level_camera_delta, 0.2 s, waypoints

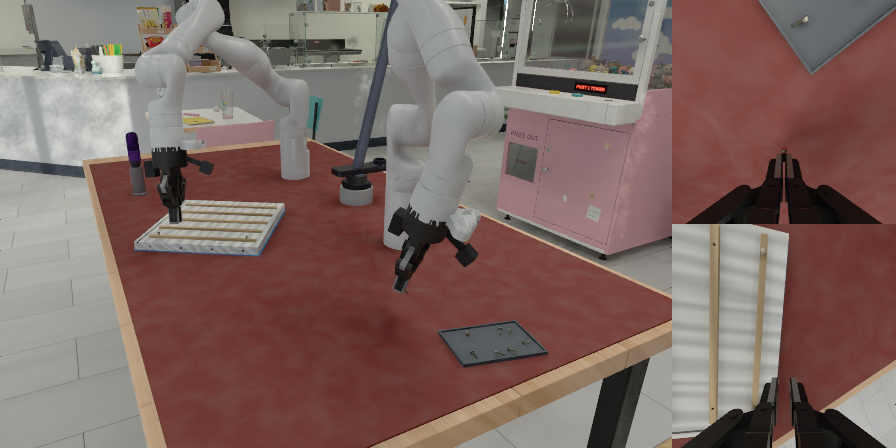R -364 393 1075, 4 98 -18, -1 -18 -98, 12. L 120 413 793, -24 95 18, -45 5 -89, 2. Camera 489, 0 36 93, 100 0 0

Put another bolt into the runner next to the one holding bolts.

R510495495501528492500 L482497512497526511498
